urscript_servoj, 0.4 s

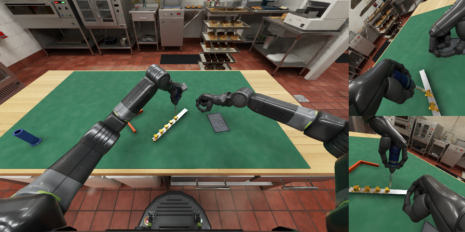R joints 78 52 -86 96 90 -32 17, 545 -133 135, -4 43 -90, 88 45 17, 0, tips 17 43 106, 19 51 108, 6 44 64, -10 43 57, -22 42 52. L joints 62 9 -45 82 37 -81 18, 590 -10 166, 2 -3 -100, -87 50 -3, 25, tips 15 -27 124, 23 -67 125, 6 -68 125, -10 -43 56, -21 -42 51. Torso joints 267. Base. Head 0 46. Camera 105 -2 594, 65 0 -76, 0 -100 0
servoj([1.3641, 0.9088, -1.4994, 1.6769, 1.5639, -0.5499, 0.3049]) # right
rq_move(255) # right
set_thumb([0.017, 0.043, 0.106]) # right
set_index([0.019, 0.051, 0.108]) # right
set_middle([0.006, 0.044, 0.064]) # right
set_ring([-0.010, 0.043, 0.057]) # right
set_little([-0.022, 0.042, 0.052]) # right
servoj([1.0858, 0.1582, -0.7892, 1.4398, 0.6441, -1.4166, 0.3207]) # left
rq_move(187) # left
set_thumb([0.015, -0.027, 0.124]) # left
set_index([0.023, -0.067, 0.125]) # left
set_middle([0.006, -0.068, 0.125]) # left
set_ring([-0.010, -0.043, 0.056]) # left
set_little([-0.021, -0.042, 0.051]) # left
set_torso([0.267])
set_base([0.000, 0.000, 0.0000])
set_head([0.0000, 0.7968])

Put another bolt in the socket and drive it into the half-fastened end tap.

servoj([1.1252, 0.6697, -1.1942, 1.1665, 2.2495, -0.7633, -0.1646]) # right
rq_move(254) # right
set_thumb([0.019, 0.056, 0.098]) # right
set_index([0.022, 0.039, 0.100]) # right
set_middle([0.006, 0.044, 0.065]) # right
set_ring([-0.010, 0.042, 0.058]) # right
set_little([-0.022, 0.041, 0.053]) # right
servoj([1.0883, 0.1585, -0.7879, 1.4408, 0.6458, -1.4191, 0.3198]) # left
rq_move(227) # left
set_thumb([0.018, -0.058, 0.112]) # left
set_index([0.021, -0.051, 0.119]) # left
set_middle([0.006, -0.051, 0.119]) # left
set_ring([-0.010, -0.044, 0.055]) # left
set_base([0.000, 0.000, -0.0001])
